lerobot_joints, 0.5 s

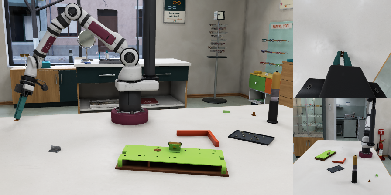R joints 102 46 100 39 31 -86, -17 -484 41, 27 -30 -91, -88 -46 -11, 10. Camera 1318 -231 385, -95 22 -20, 23 97 1
{"j1.pos": 101.5, "j2.pos": 45.9, "j3.pos": 99.9, "j4.pos": 38.7, "j5.pos": 31.0, "j6.pos": -86.3, "grip.pos": 12}

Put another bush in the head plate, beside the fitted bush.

{"j1.pos": 105.2, "j2.pos": 50.8, "j3.pos": 94.2, "j4.pos": 34.0, "j5.pos": 53.2, "j6.pos": -64.2, "grip.pos": 0}
